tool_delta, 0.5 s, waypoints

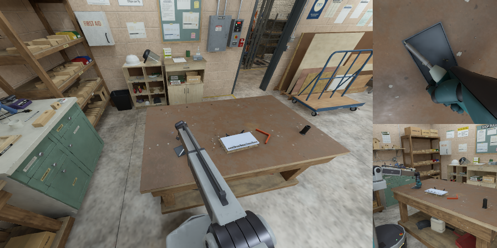R 61 844 636, 73 46 -49, -28 87 40, 0, tips 36 66 102, 19 32 73, 5 28 74, -8 26 68, -20 27 68. Base. Camera 872, 0 67 74, 100 0 0

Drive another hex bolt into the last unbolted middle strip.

R498501498500498500500t498503498i501499495m500501501r500500493l503501484 B500500500
